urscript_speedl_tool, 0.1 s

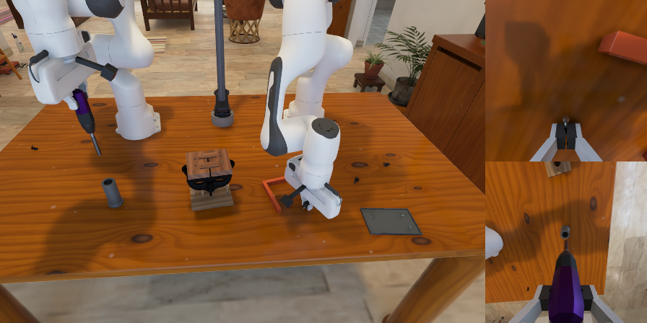R -383 311 613, 1 100 0, -3 0 -100, 32. L 208 654 601, 0 100 0, -54 0 84, 2. Camera 669, 1 63 78, 100 -1 0

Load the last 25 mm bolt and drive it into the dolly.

speedl(in_tool([0.000, 0.000, 0.000, 0.00, 0.00, 0.00]), a=5) # right
rq_move(180) # right
speedl(in_tool([0.000, -0.003, -0.043, 0.00, 0.00, 0.00]), a=5) # left
rq_move(255) # left
